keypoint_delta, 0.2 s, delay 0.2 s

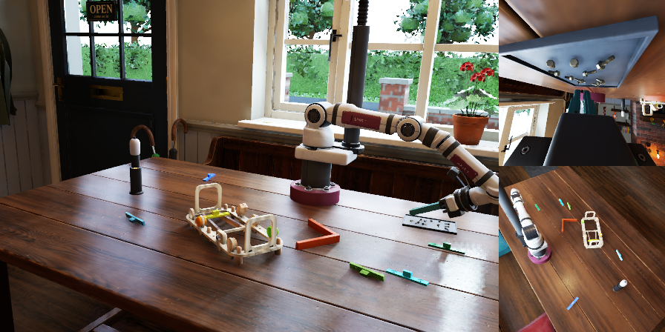R 520 442 1252, -63 48 62, -70 0 -71, 6. Camera 471, 1 24 97, 100 -3 0

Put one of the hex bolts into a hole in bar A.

R466474462502510495508506506
